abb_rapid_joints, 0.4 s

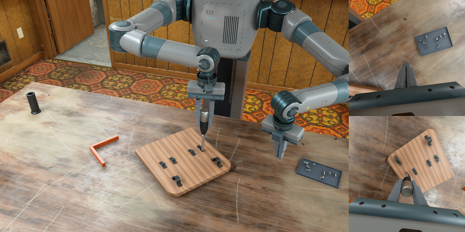R joints 90 11 -94 99 -90 86 77, 547 41 163, 0 0 -100, 19 -98 0, 32. L joints 67 49 -75 100 82 -102 28, 544 331 79, -23 8 -97, 37 93 -1, 3. Torso joints 692. Base. Camera 1486 259 857, -77 -28 -57, -33 94 -1
T_ROB_R: MoveAbsJ [90.5,11.5,-94.4,98.9,-90.3,85.9,76.8], vmax, fine, tool0;
T_ROB_R: g_MoveTo 31.8;
T_ROB_L: MoveAbsJ [67.3,49.1,-74.6,100.4,81.8,-102.4,28.2], vmax, fine, tool0;
T_ROB_L: g_MoveTo 2.7;
Set_torso [692.4];
Set_base [0.0,0.0,0.0];

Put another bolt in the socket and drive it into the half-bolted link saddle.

T_ROB_R: MoveAbsJ [90.2,11.5,-94.7,99.1,-90.9,85.6,77.0], vmax, fine, tool0;
T_ROB_R: g_MoveTo 22.0;
T_ROB_L: MoveAbsJ [68.5,44.3,-75.5,87.3,95.8,-103.5,55.5], vmax, fine, tool0;
T_ROB_L: g_MoveTo 0.4;
